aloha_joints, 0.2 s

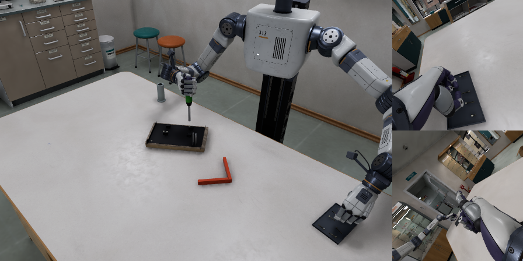R joints -4 32 12 117 115 -62 27, 422 -182 282, -22 97 4, 97 22 3, 0, tips 54 100 78, 23 34 62, 5 30 65, -11 33 71, -28 43 75. L joints 42 60 -50 66 97 -46 -20, 605 452 36, -5 -24 -97, -98 19 0, 1, tips 17 -35 106, 19 -59 108, 6 -44 74, -10 -40 66, -21 -39 60. Torso joints 680. Base. Camera 1403 373 856, -69 -41 -59, -51 86 0
[0.737, 1.045, -0.870, 1.144, 1.695, -0.802, -0.343, 0.01, 0.017, -0.035, 0.106, 0.019, -0.059, 0.108, 0.006, -0.044, 0.074, -0.010, -0.040, 0.066, -0.021, -0.039, 0.060, -0.074, 0.560, 0.218, 2.050, 2.015, -1.091, 0.473, 0.00, 0.054, 0.100, 0.078, 0.023, 0.034, 0.062, 0.005, 0.030, 0.065, -0.011, 0.033, 0.071, -0.028, 0.043, 0.075, 0.680, 0.000, 0.000, 0.000]

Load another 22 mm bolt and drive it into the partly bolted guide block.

[0.719, 1.029, -0.873, 1.140, 1.688, -0.778, -0.344, 0.01, 0.017, -0.035, 0.107, 0.019, -0.059, 0.108, 0.006, -0.044, 0.075, -0.010, -0.040, 0.066, -0.021, -0.040, 0.060, -0.073, 0.563, 0.218, 2.053, 2.013, -1.090, 0.475, 0.00, 0.054, 0.100, 0.078, 0.022, 0.035, 0.061, 0.005, 0.032, 0.061, -0.011, 0.034, 0.068, -0.028, 0.042, 0.074, 0.681, 0.000, 0.000, 0.000]
